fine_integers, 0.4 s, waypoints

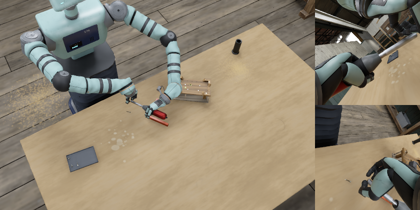R 447 86 107, 12 -31 -94, -39 86 -33, 6, tips 15 26 90, 15 53 92, 5 37 62. L 576 117 111, 12 -63 -77, -24 73 -64, 0, tips 12 -34 102, 17 -39 103, 4 -34 101. Base. Camera 1260 -231 1492, -44 27 -86, 51 86 0
44705,8640,10651,-6371,29742,-5168,613,1474,2591,9026,1479,5277,9184,513,3651,6232,57610,11703,11056,-4120,28940,-10612,0,1206,-3430,10197,1735,-3867,10280,367,-3425,10085,0,0,0

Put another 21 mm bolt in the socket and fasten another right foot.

43332,7921,10236,-6674,29771,-4901,653,1447,2597,9058,1443,5266,9111,502,3675,6204,57505,13692,11160,-4114,28956,-10558,0,1698,-5616,9207,1532,-1861,8977,431,-3204,9879,0,-13,-1
